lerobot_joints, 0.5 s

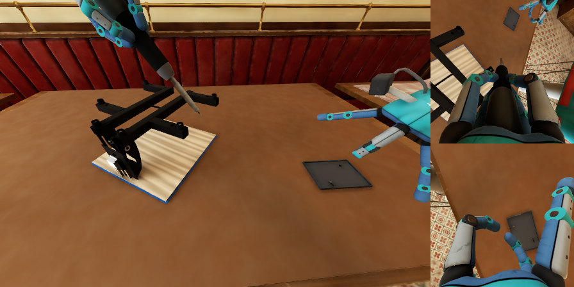R joints 72 65 -92 111 -86 47 -78, 407 -213 912, 0 35 -94, 68 -69 -26, 14, tips 0 -14 111, 96 0 109, 0 14 111, -96 0 108. L joints 72 79 -66 116 -60 57 -47, 408 200 1096, 1 -61 -80, -3 -80 60, 22, tips 0 17 122, 18 0 123, 0 -18 122, -18 0 123. Torso joints 515. Base. Head 12 42. Camera 158 18 1116, 73 16 -67, 21 -98 0
{"right_j1.pos": 72.4, "right_j2.pos": 65.2, "right_j3.pos": -91.9, "right_j4.pos": 110.8, "right_j5.pos": -85.8, "right_j6.pos": 47.3, "right_j7.pos": -78.3, "right_grip.pos": 11, "right_thumb_x.pos": 0.0, "right_thumb_y.pos": -13.6, "right_thumb_z.pos": 111.3, "right_index_x.pos": 96.2, "right_index_y.pos": 0.0, "right_index_z.pos": 108.6, "right_middle_x.pos": 0.0, "right_middle_y.pos": 14.3, "right_middle_z.pos": 111.1, "right_ring_x.pos": -96.1, "right_ring_y.pos": 0.0, "right_ring_z.pos": 108.2, "left_j1.pos": 71.7, "left_j2.pos": 78.8, "left_j3.pos": -66.3, "left_j4.pos": 116.1, "left_j5.pos": -59.6, "left_j6.pos": 57.3, "left_j7.pos": -46.8, "left_grip.pos": 17, "left_thumb_x.pos": 0.0, "left_thumb_y.pos": 17.0, "left_thumb_z.pos": 122.4, "left_index_x.pos": 17.5, "left_index_y.pos": 0.0, "left_index_z.pos": 122.9, "left_middle_x.pos": 0.0, "left_middle_y.pos": -18.4, "left_middle_z.pos": 121.9, "left_ring_x.pos": -17.7, "left_ring_y.pos": 0.0, "left_ring_z.pos": 122.9, "t1.pos": 515.2, "forward.pos": 0.0, "left.pos": 0.0, "turn_left.pos": 0.0, "pan.pos": 12.1, "tilt.pos": 42.0}

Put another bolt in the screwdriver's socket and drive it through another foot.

{"right_j1.pos": 70.9, "right_j2.pos": 53.0, "right_j3.pos": -99.5, "right_j4.pos": 97.6, "right_j5.pos": -99.9, "right_j6.pos": 55.0, "right_j7.pos": -34.4, "right_grip.pos": 11, "right_thumb_x.pos": 0.0, "right_thumb_y.pos": -14.3, "right_thumb_z.pos": 111.1, "right_index_x.pos": 95.3, "right_index_y.pos": 0.0, "right_index_z.pos": 109.0, "right_middle_x.pos": 0.0, "right_middle_y.pos": 14.6, "right_middle_z.pos": 111.8, "right_ring_x.pos": -96.2, "right_ring_y.pos": 0.0, "right_ring_z.pos": 108.1, "left_j1.pos": 83.0, "left_j2.pos": 80.9, "left_j3.pos": -69.9, "left_j4.pos": 104.7, "left_j5.pos": -67.4, "left_j6.pos": 82.8, "left_j7.pos": -49.6, "left_grip.pos": 6, "left_thumb_x.pos": 0.0, "left_thumb_y.pos": -12.0, "left_thumb_z.pos": 101.4, "left_index_x.pos": -24.4, "left_index_y.pos": -3.0, "left_index_z.pos": 84.0, "left_middle_x.pos": -1.0, "left_middle_y.pos": 20.6, "left_middle_z.pos": 90.9, "left_ring_x.pos": 23.3, "left_ring_y.pos": -3.0, "left_ring_z.pos": 86.9, "t1.pos": 517.3, "forward.pos": -0.1, "left.pos": 0.0, "turn_left.pos": 0.0, "pan.pos": 12.2, "tilt.pos": 41.9}
